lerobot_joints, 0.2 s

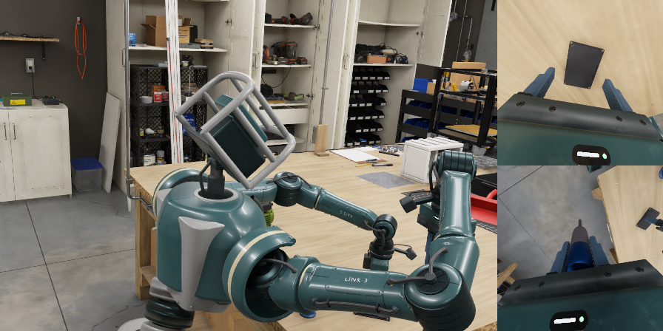R joints 129 67 -94 105 -66 116 -127, 370 -339 347, 0 0 -100, 18 98 0, 35. L joints 92 -1 -108 53 -78 77 7, 554 -13 61, 0 1 -100, -71 -71 0, 90. Torso joints 316. Base. Camera -422 -919 795, 48 83 -28, 87 -49 6
{"right_j1.pos": 128.6, "right_j2.pos": 66.9, "right_j3.pos": -94.4, "right_j4.pos": 104.5, "right_j5.pos": -66.1, "right_j6.pos": 115.7, "right_j7.pos": -127.2, "right_grip.pos": 32, "left_j1.pos": 91.6, "left_j2.pos": -1.1, "left_j3.pos": -108.1, "left_j4.pos": 52.6, "left_j5.pos": -77.6, "left_j6.pos": 77.0, "left_j7.pos": 7.0, "left_grip.pos": 82, "t1.pos": 316.2, "forward.pos": 0.0, "left.pos": 0.0, "turn_left.pos": 0.0}

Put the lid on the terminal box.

{"right_j1.pos": 128.7, "right_j2.pos": 66.8, "right_j3.pos": -94.3, "right_j4.pos": 104.5, "right_j5.pos": -66.0, "right_j6.pos": 115.8, "right_j7.pos": -127.1, "right_grip.pos": 0, "left_j1.pos": 90.9, "left_j2.pos": -1.0, "left_j3.pos": -108.4, "left_j4.pos": 52.7, "left_j5.pos": -78.0, "left_j6.pos": 76.2, "left_j7.pos": 7.2, "left_grip.pos": 82, "t1.pos": 316.3, "forward.pos": 0.0, "left.pos": 0.1, "turn_left.pos": 0.0}
